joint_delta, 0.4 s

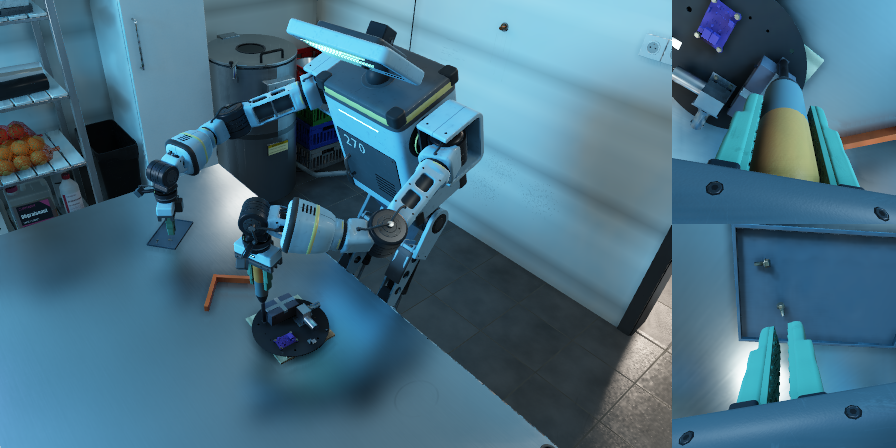R joints 89 31 -74 52 72 -81 -126, 623 -319 47, 0 0 -100, -56 -83 0, 9. L joints 91 20 -61 68 65 -103 -119, 596 159 166, -4 0 -100, 34 -94 -1, 34. Torso joints 448. Base. Camera 1127 1029 1113, -53 -60 -60, -77 64 5

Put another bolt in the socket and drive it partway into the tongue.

R492482499464497514476501 L495500498499498506499466 B500500500
